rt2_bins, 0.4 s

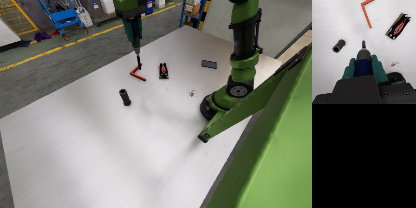R 426 184 316, 0 0 -100, 1 -100 0, 34. Camera 29 451 532, 38 -38 -84, -70 -71 0

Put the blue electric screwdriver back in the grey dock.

0 116 194 125 128 128 67 254
